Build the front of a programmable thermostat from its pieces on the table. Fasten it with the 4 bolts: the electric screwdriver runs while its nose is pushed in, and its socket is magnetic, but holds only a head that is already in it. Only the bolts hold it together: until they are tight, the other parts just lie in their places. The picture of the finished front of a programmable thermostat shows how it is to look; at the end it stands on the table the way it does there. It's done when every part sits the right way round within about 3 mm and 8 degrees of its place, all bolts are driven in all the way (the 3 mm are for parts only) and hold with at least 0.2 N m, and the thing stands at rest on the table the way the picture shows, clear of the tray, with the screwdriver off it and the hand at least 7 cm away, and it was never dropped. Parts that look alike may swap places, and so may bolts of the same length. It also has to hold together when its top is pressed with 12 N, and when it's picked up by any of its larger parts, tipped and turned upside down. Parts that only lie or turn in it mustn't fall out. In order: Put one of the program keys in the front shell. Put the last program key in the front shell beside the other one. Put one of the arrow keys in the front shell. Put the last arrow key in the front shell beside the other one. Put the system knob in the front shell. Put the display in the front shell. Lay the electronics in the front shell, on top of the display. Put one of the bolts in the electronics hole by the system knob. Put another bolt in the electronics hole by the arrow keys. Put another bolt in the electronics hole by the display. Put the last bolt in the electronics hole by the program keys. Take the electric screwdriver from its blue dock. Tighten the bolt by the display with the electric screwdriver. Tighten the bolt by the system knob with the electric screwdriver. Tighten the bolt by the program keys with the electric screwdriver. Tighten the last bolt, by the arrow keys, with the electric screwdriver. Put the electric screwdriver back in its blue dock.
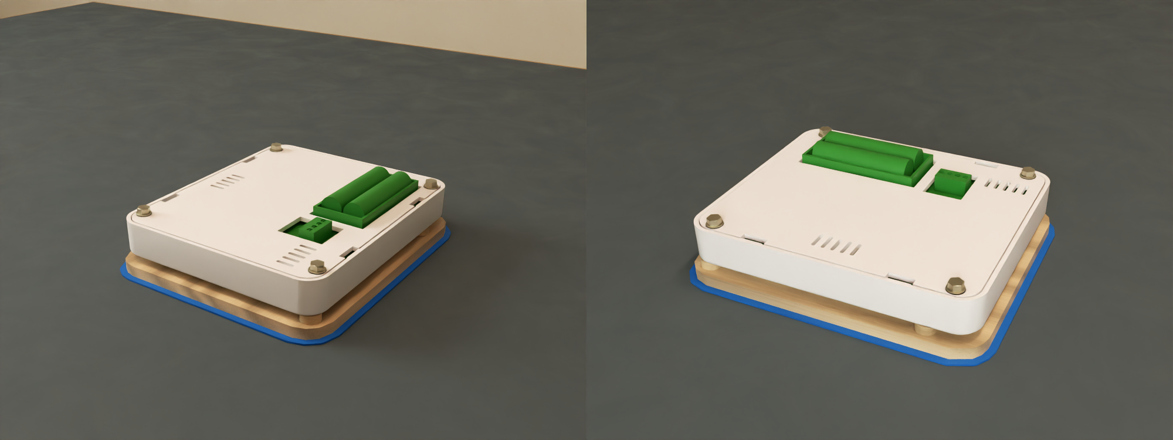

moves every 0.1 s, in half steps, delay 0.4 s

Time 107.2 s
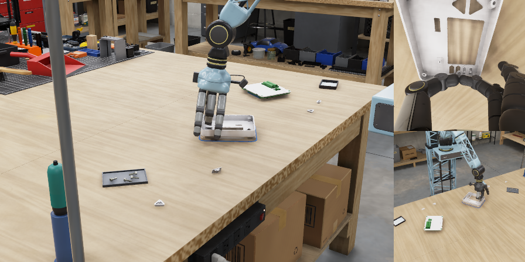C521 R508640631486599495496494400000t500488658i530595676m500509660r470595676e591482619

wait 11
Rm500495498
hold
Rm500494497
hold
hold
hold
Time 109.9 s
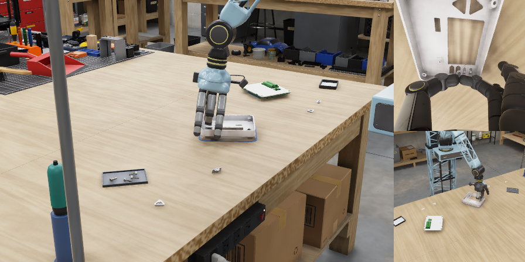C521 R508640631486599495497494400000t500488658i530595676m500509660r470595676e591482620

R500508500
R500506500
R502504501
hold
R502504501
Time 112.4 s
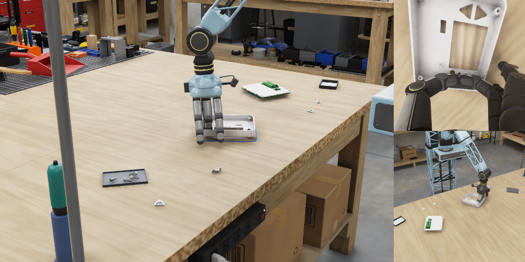C521 R509645631507600495503494400000t500488658i530595676m500509660r470595676e581490618

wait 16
Rt500501499m500497498
Rt500499500m500501500
hold
Rt500497500i500512494m500504500r500512494
Rt500498500i500516491r500519490
Ri500515491r500516491
Ri500510494r500509494
Rm500502501
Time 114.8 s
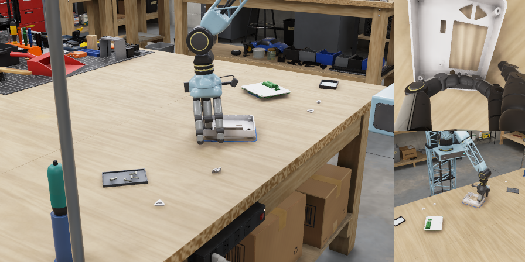C521 R509645631507600495503494400000t500487658i530595676m500509660r470595676e581490618

hold
hold
hold
hold
R500496500
R500490500m500502501
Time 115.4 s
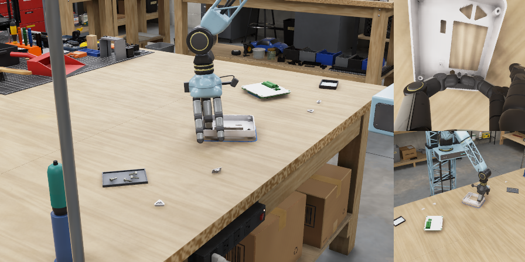C521 R509645631507600495503494400003t500486658i530613666m500512660r470613666e581490618

R500480500i500502499m500501500r500502498
R500470500i500506495m500500499r500507495
R500470500i500508494m500499499r500509494
R500476500i500508494m500499500r500507495
R500486500i500506495r500505496
hold
Ri500501499
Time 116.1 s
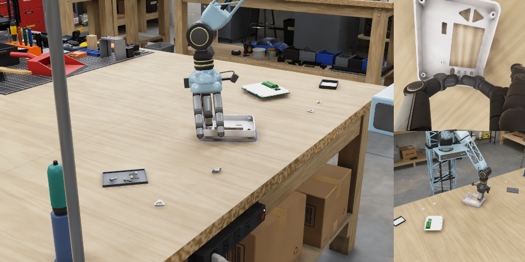C521 R509640631507600495503494400004t500486658i530617663m500513660r470617663e582488617

Ri500504496r500501499
hold
Ri500504496
Ri500504496
Ri500503497
hold
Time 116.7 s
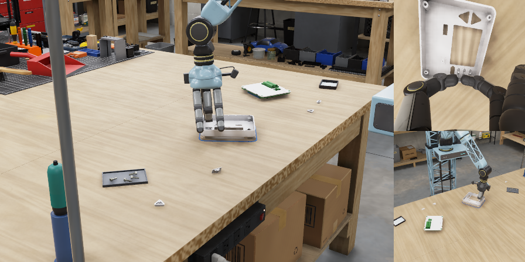C521 R509638631507600495503494400004t500486658i530622659m500513660r470624658e583486617

hold
hold
Ri500503497
hold
hold
Ri500503497
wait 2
Ri500503497
hold
Ri500503497
Ri500503497
Ri500503497
hold
Ri500505496
Ri500506495
hold
Ri500505496
Ri500505496
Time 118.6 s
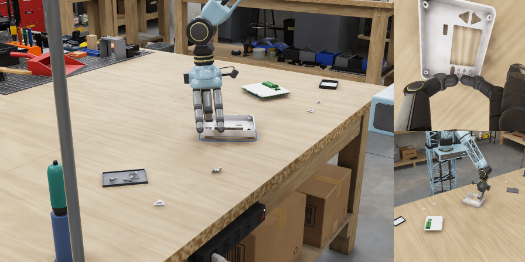C521 R509638631507600495503494400004t500486658i530615665m500513660r470624657e583486617

Ri500505496
Ri500504497
hold
hold
hold
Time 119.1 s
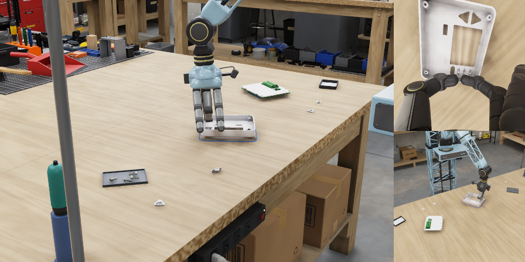C521 R509638631507600495503494400004t500486658i530622660m500513660r470624657e583486617

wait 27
R502500501
R509498509500504500500
R521496517500510500500
R541492530500518500500
R556492542499526502500
R571492556499534502500
R581496562497538501500
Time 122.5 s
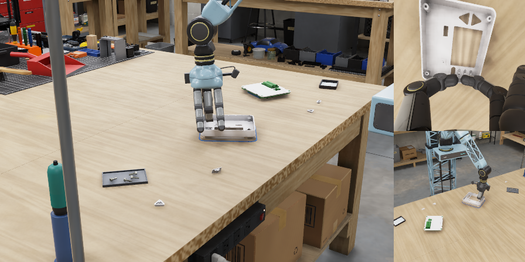C521 R510638632507600495501495400004t500486658i530624658m500513660r470624657e583486617

R584498566497540501500
R587500568498538499500
R587502568500538500500
R584502566499536502500
R585500569499536502500
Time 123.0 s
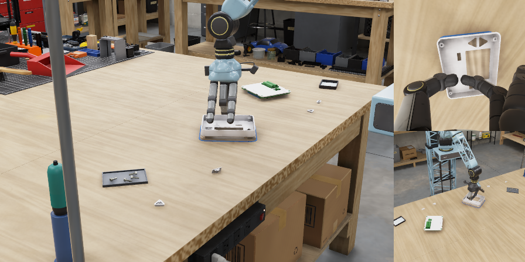C521 R524636643505600493478494403003t500486658i530624658m500513660r470624657e594481620

R585500569498536499500
R585502569500536500500
R584504566500536500500
R586504567499536502500
R586506567499536502500
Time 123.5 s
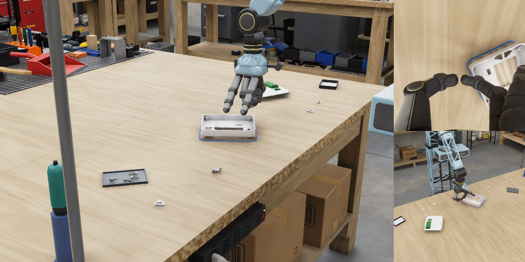C521 R548636661501600490445492417003t500486658i530624658m500513660r470624657e608479626

R586506567500536500500
R586506567500536500500
R584506566499536502500
R586508567499536502500
R587510565500536500500
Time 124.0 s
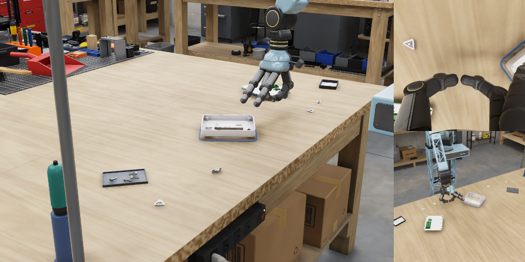C521 R570638678497599490421491439003t500486658i530624658m500513660r470624657e622479631

R586512562502536501500e537514515
R585512564502536501500
R584512562502536501500
R575514557502530501500
R560516546502524501500
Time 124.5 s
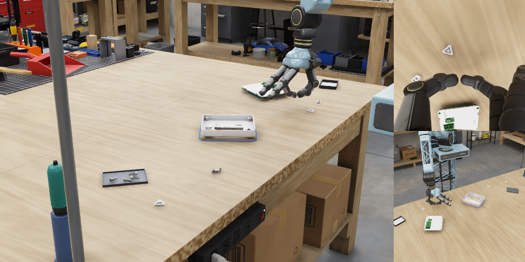C521 R591640695493599491406490467003t500486658i530624658m500513660r470624657e634482636

R542512533500516500500
R526508521500510500500
R514504509
hold
hold
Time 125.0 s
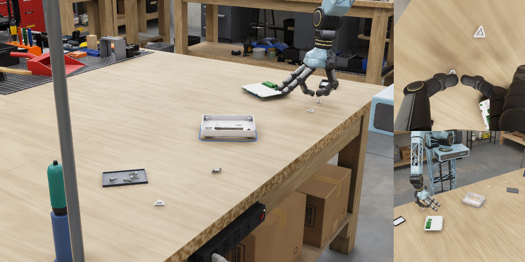C521 R609643708490599494401489491003t500486658i530624658m500513660r470624657e643487640

hold
R500500500
hold
hold
hold
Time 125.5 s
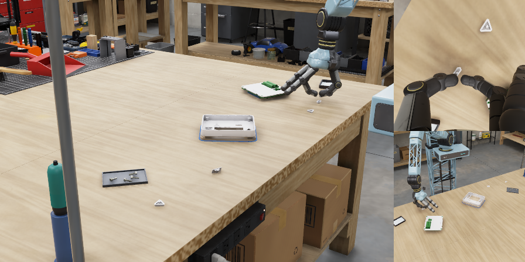C521 R612644710490599494401490496003t500486658i530624658m500513660r470624657e645489641

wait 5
R501502498500502500500
R501506498
R502510496
R502510496
R504510497500502500500
R503510499
R501510498
R499508497
R501506498
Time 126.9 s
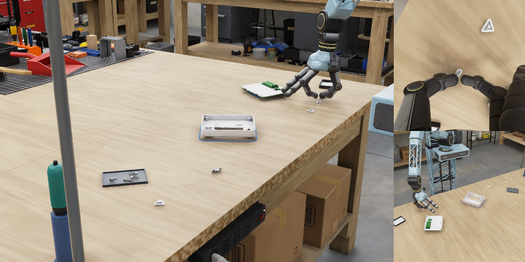C521 R613646710490599494401489497003t500486658i530624658m500513660r470624657e645490642

R500506500
hold
R500500500
hold
hold
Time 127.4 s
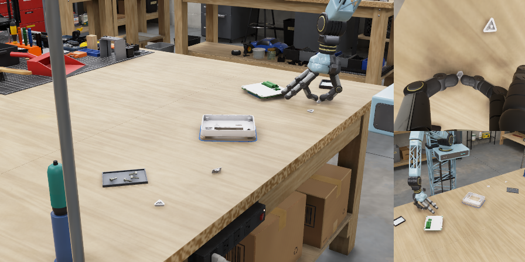C521 R613648710490599494401490497003t500486658i530624658m500513660r470624657e645491643

hold
Rt500499501
hold
hold
hold
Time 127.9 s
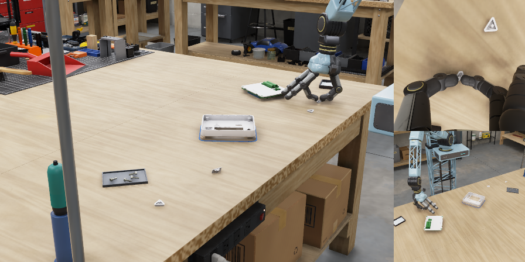C521 R613648710490599494401490497003t500486657i530624658m500513660r470624657e645491643

Rt500501501m500498500
Rt500504500m500495500
Rm500495500
R498500499t500504500m500495500
Rt500501499i500500499m500498498r500499501
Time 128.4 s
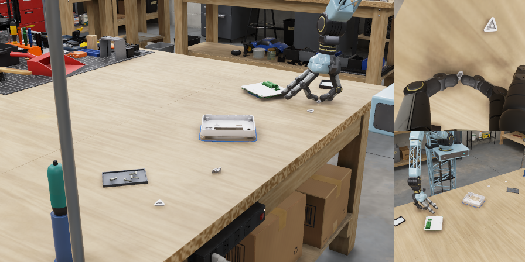C521 R613648710490599495401490497004t500486658i530624658m500513660r470624657e645491643

Rt500502498i500497502m500495496r500495504
Rt500503498i500493506m500494496r500493506
Ri500492506r500492506
Ri500494505r500492506
Ri500495504r500492506
Ri500498502r500492505
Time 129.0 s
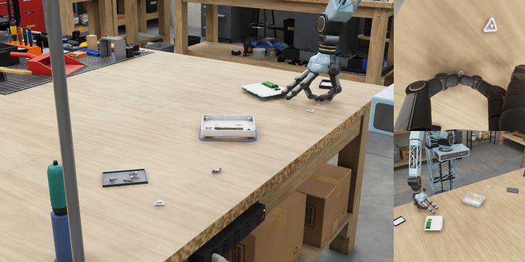C521 R613648710490599494401490497000t500488658i530622659m500509661r470624658e645491643

Rr500492505
Ri500498501r500492505
Ri500497502r500492505
Ri500496502r500492505
Ri500496502r500493504
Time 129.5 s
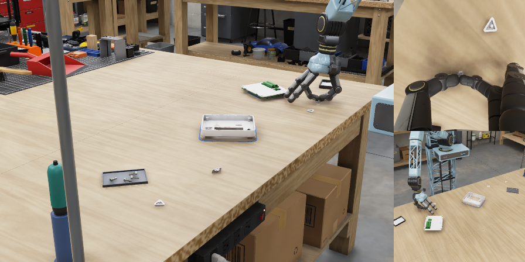C521 R613648710490599494401490497000t500488658i530610669m500509660r470612667e645491643

hold
Ri500496502r500498501
Ri500495502
Ri500495502
R501494498500502500500i500496502
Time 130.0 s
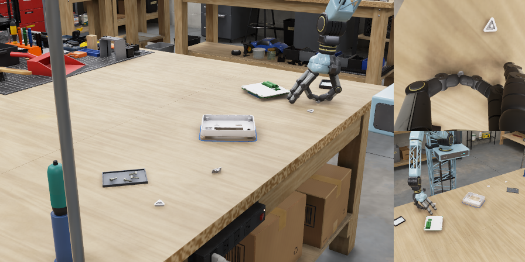C521 R613648710490599494401490497000t500488658i530604672m500509660r470599675e645491643

R503486499500504500500i500495502
R509476495500512500500r500499500
R513474491500522500500
R517482488500530500500r500499500
R516498485500530500500r500498501
R512514488498524499500
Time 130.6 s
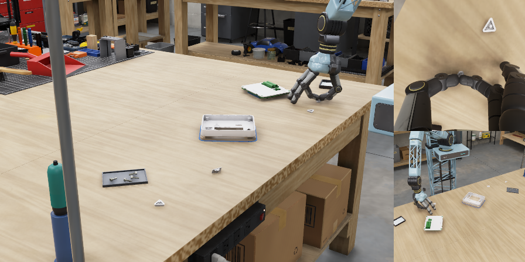C521 R613647709489599495401489499000t500488658i530597675m500509660r470598675e645490642

R508520493498516499500
R504516497r500499500
hold
hold
hold
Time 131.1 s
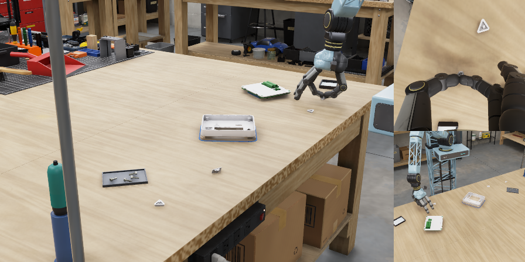C521 R617644707489599497403489521000t500488658i530594676m500509660r470596676e645485639

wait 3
R500504500
R500506500
R498508499
R498508499
hold
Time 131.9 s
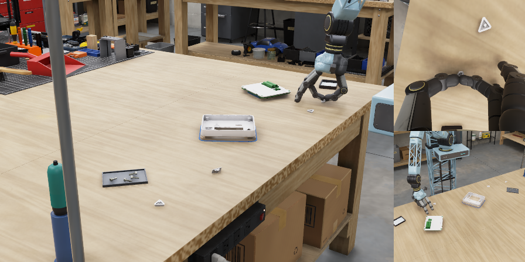C521 R617647706489599497403490524000t500488658i530594676m500509660r470595676e645487640

R500500500
hold
hold
hold
hold
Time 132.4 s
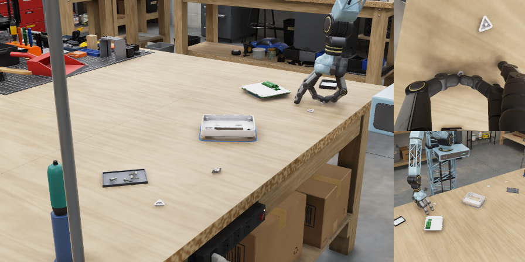C521 R617648706488599497403489524000t500488658i530594676m500509660r470595676e645488641

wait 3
R501500498t500502499m500496498
Rt500501500m500499500
Rt500499500m500501500
hold
Rt500498500m500501500
Rt500498500m500502500
hold
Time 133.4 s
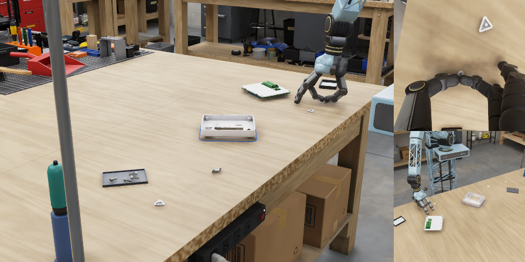C521 R617648706488599497403489524000t500488658i530594676m500509660r470595676e645487641

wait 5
R500498500
R500490500
R500482500
R500478500i500509496m500501500r500508496
R500480500i500519490r500516491
R500488500i500520489r500517491
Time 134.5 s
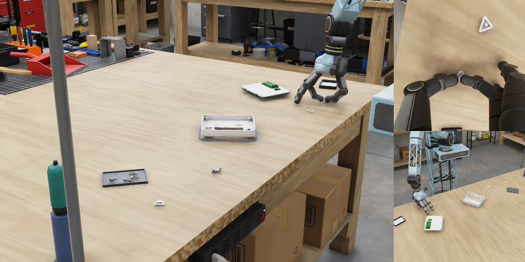C521 R617648706489599497403490524002t500486658i530594676m500512661r470595676e645487640

Ri500516489r500516490
Ri500512491r500513490
Ri500510492r500511491
Rr500508493
Ri500503497r500505496
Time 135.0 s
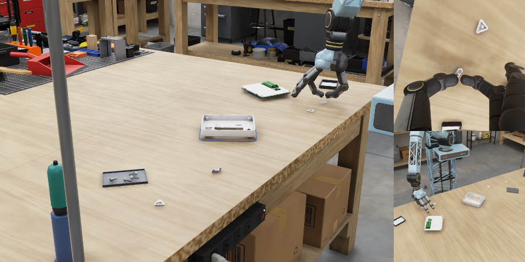C521 R617643706489599497403490523003t500486658i530610668m500512661r470608669e645484639

hold
Ri500501499
Ri500504497
hold
Ri500502498
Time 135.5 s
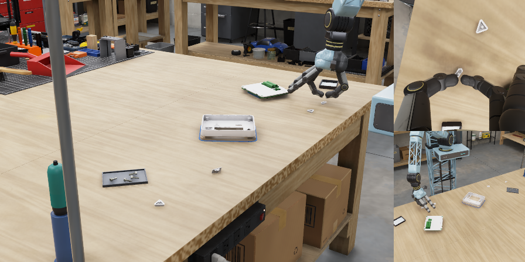C521 R617644706489599497403490524003t500486658i530624658m500512661r470623658e645485639

hold
hold
R500498500502502501500
R500494500500508500500
R501490503498516499500
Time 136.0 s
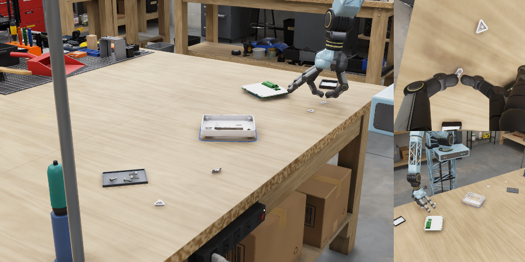C521 R617644706489599497403490524003t500486658i530625657m500512661r470624657e645485639

R501490503496530500500
R503492504493544501500
R503498504490552502500
R503504504492552503500
R504510502494540504500
R504512502496526503500
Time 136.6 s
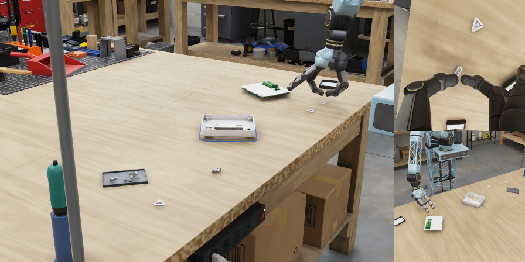C521 R617642707488599497407490535003t500486658i530625657m500512661r470624657e644484638

R502510501497514501500
hold
hold
R500498500
hold
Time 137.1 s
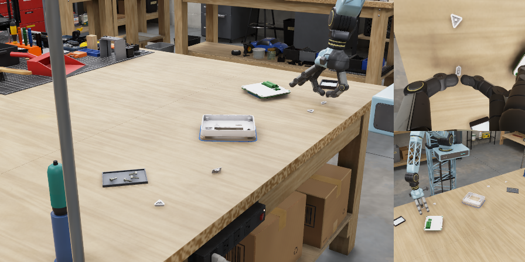C521 R618643707485599496427491567003t500486658i530625657m500512661r470624657e642485639

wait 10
R498504499
R498508499
R497512496
R497510496
R497510496499502502500
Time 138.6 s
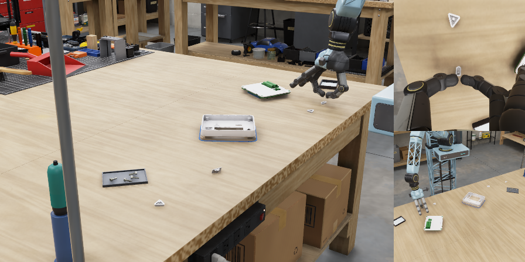C521 R618644707485599496428492569003t500486658i530625657m500512661r470624657e642485639

R497510496
R499508497
R498506499
R500506500
R500506500
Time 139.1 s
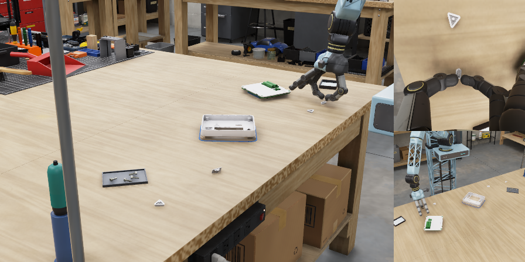C521 R617646707484599496428492569003t500486658i530625657m500512661r470624657e642487640

R500506500
R500498500
R500498500t500499501
hold
hold
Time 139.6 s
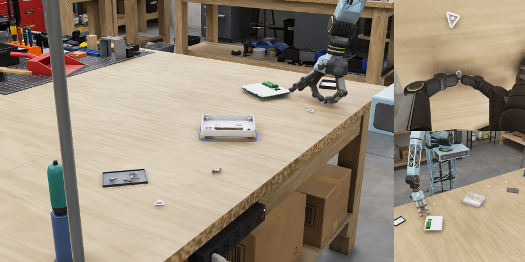C521 R617648707484599496429492570003t500486657i530625657m500512661r470624657e642488641

hold
hold
hold
Rm500499499
Rt500504500m500495499
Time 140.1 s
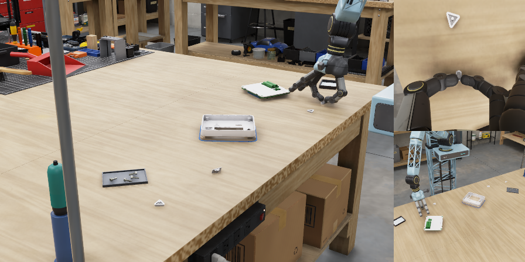C521 R617648707484599496429492570003t500486658i530625657m500512661r470624657e642488641

Rt500505500
Rm500495500
Rt500500499m500499499
Rt500502498i500495504m500496497r500496504
Ri500493506m500494496r500493506
Rt500503498i500493506r500493506
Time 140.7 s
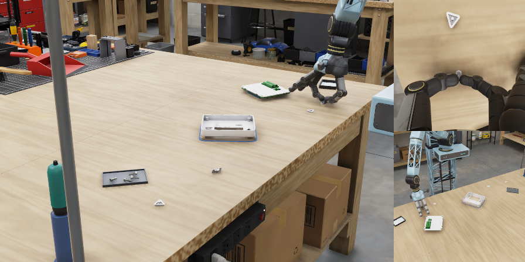C521 R617648707484599496429492570000t500487658i530625657m500510660r470624657e642488641

Ri500492506r500492506
Ri500492506r500492506
Ri500492506r500492506
Ri500492505r500492505
Ri500492505r500492505
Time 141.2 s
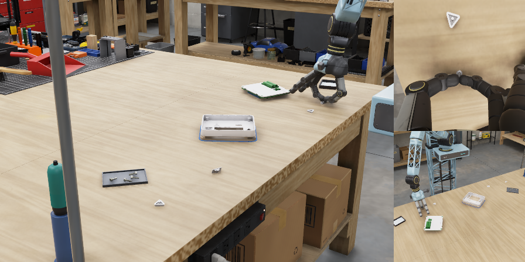C521 R617648707484599496429492570000t500488658i530619662m500509660r470619662e642488641

Ri500492505r500492505
Ri500492505r500492505
Ri500493504r500493504
R501498498i500496502r500495502
R497494496500498500500r500496502
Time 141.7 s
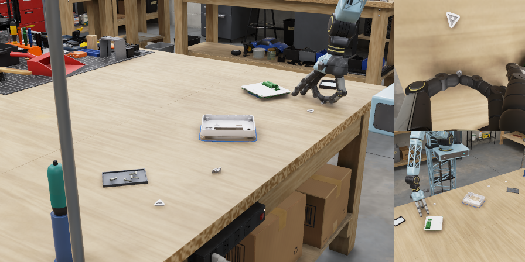C521 R617648707484599496429492570000t500488658i530607670m500509660r470607670e642488641

R491488491501494498500i500498500r500496502
R476478484501486498500r500495502
R459470474502474496500i500497501
R439466460504460497500i500497501r500497501
R422468450504448495500r500498501
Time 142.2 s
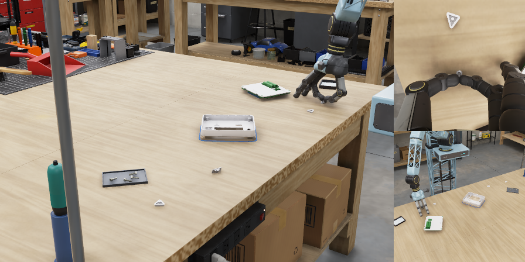C521 R617648706484599496429491570000t500488658i530599675m500509660r470601673e642487640

R414472444506444496500
R411478440506442496500
R409482440506442496500
R407486439505444498500
R405488440505444498500
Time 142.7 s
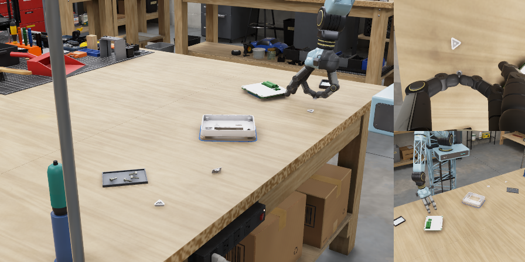C521 R608641700487599495415491552000t500488658i530595676m500509660r470595676e636480635

R408490437505444498500
R406490436506446501500
R406490436505446503500
R407490439507446503500
R405492438507446503500
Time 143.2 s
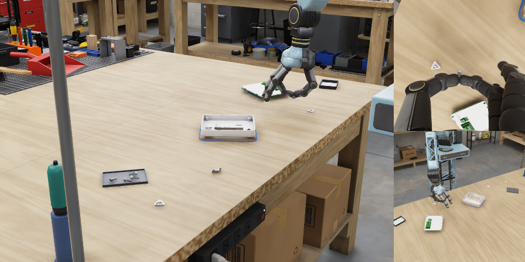C521 R582636684492600495400492499000t500488658i530594676m500509660r470594677e624475628

R406494436505446503500
R408494437505446503500
R408496437506446505500
R409498435506446507500
R408498437504444506500
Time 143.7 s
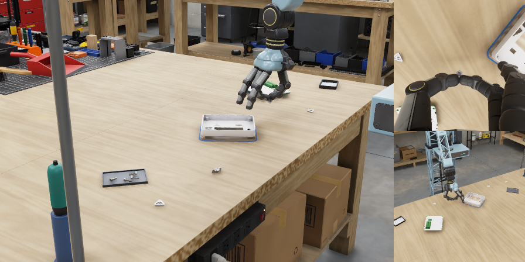C521 R558634668493600498413493452000t500488658i530594676m500509660r470594677e614472622

R407500439504444506500
R409504440504444506500
R414510439504446506500
R421518447501452507500
R431524454501460507500
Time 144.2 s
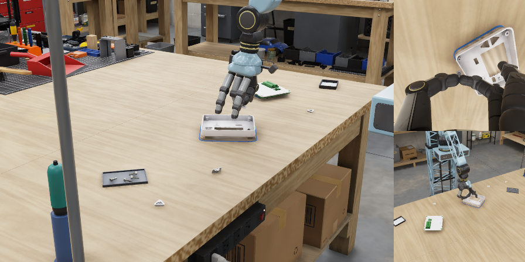C521 R535633652490600498446493416000t500488658i530594676m500509660r470594677e605473619

R450530465500472504500
R466528478501482503500
R485522489
R497516496
hold
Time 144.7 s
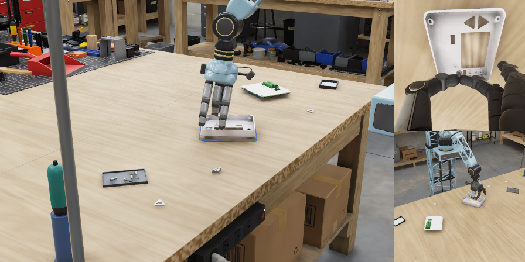C521 R515636639487599496485494401000t500488658i530594676m500509660r470594677e596480621

R500502500
hold
hold
hold
hold
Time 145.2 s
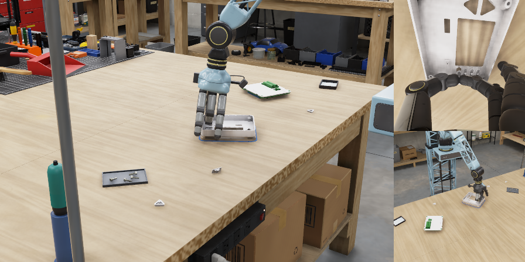C521 R509641635486599495496494400000t500488658i530594676m500509660r470594677e592485622

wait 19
R500502500500496500500
R502506501500492500500
R502508501500492500500
R500508500
R498506499
R498504499
R500504500
